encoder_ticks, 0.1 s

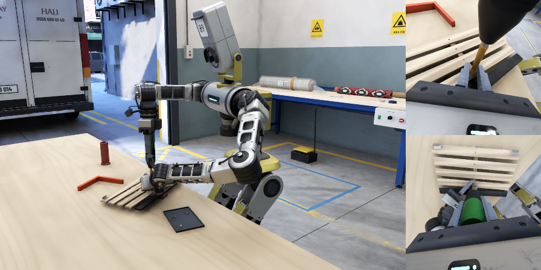R joints 93 4 -85 88 93 -95 114, 397 62 952, 0 0 -100, -50 -87 0, 37. L joints 46 50 -71 101 112 -44 112, 398 65 795, 0 -83 -56, -100 0 0, 18. Torso joints 359. Base. Camera 666 1272 1306, -36 -90 -24, -93 37 -1
3109,2092,1079,3044,3110,966,3341,37,2566,2621,1240,3200,3317,1549,3321,18,359,0,0,2048

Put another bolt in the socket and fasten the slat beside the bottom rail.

2967,2061,1252,3043,2955,808,3335,0,2578,2626,1239,3213,3311,1544,3342,18,349,0,0,2048
